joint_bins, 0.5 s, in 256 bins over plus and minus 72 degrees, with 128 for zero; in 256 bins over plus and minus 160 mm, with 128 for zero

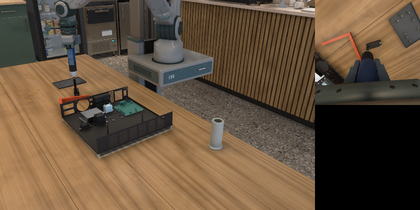R joints 57 43 -66 112 48 59 -25, -66 -445 931, 0 0 -100, -86 51 0, 33. Torso joints 500. Base. Camera 1146 -868 1304, -72 54 -43, 59 81 0

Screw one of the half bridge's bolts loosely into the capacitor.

129 126 130 129 125 127 113 52 129 128 128 128
